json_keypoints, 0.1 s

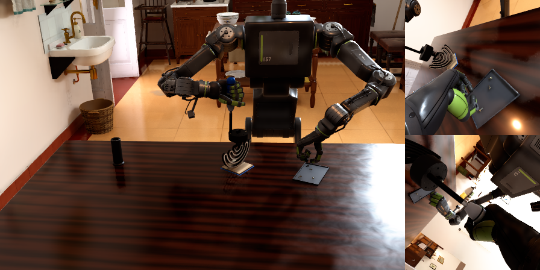R 465 -132 294, 51 85 -10, -86 50 -13, 0, tips 35 63 103, 20 37 69, 6 35 69, -9 31 65, -21 30 63. L 468 103 46, 20 0 -98, 51 86 10, 0, tips 17 -36 107, 18 -58 108, 6 -43 74, -10 -40 66, -21 -39 59. Base. Camera 1986 -103 828, -91 -11 -40, -11 99 -4
{"right": {"points": [403.2, -234.9, 305.4, 473.1, -137.4, 294.9, 456.0, -127.4, 292.4], "thumb": [35.1, 63.2, 102.7], "index": [19.9, 36.7, 69.5], "middle": [5.7, 35.5, 69.3], "ring": [-9.0, 30.7, 65.0], "little": [-21.3, 29.8, 62.9]}, "left": {"points": [444.8, 102.6, 163.9, 473.4, 111.4, 47.3, 463.3, 94.3, 45.2], "thumb": [17.1, -35.8, 106.7], "index": [18.5, -57.6, 107.7], "middle": [5.9, -43.0, 73.7], "ring": [-9.8, -40.2, 65.7], "little": [-21.2, -38.7, 59.1]}, "base": [0.0, 0.0, 0.000]}

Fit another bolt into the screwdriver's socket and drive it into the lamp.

{"right": {"points": [403.7, -234.9, 300.8, 473.6, -137.3, 292.0, 456.5, -127.3, 289.6], "thumb": [34.1, 65.0, 101.9], "index": [21.5, 43.7, 56.5], "middle": [5.3, 44.5, 56.3], "ring": [-10.2, 41.7, 55.0], "little": [-21.1, 39.6, 47.8]}, "left": {"points": [445.1, 102.8, 163.8, 473.7, 111.5, 47.1, 463.6, 94.4, 45.1], "thumb": [17.1, -35.9, 106.7], "index": [18.4, -57.5, 107.6], "middle": [5.7, -43.1, 73.9], "ring": [-9.9, -39.6, 65.6], "little": [-20.7, -39.6, 58.5]}}
